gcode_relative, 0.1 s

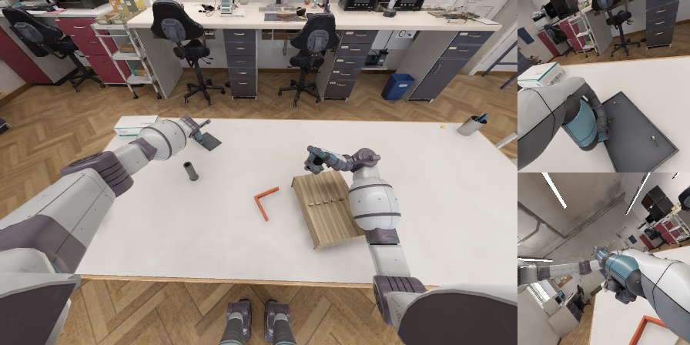R 473 -159 264, -70 69 -15, 63 71 32, 0, tips 86 116 98, 31 46 91, 7 37 75. L 906 380 1, 9 -14 -99, -76 -65 2, 0, tips 24 -49 133, 28 -65 135, 9 -54 81. Base. Camera 123 1 762, 59 1 -81, 2 -100 0

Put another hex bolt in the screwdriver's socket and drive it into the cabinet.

T2 M100 (middle) 0.0 -1.2 -0.4
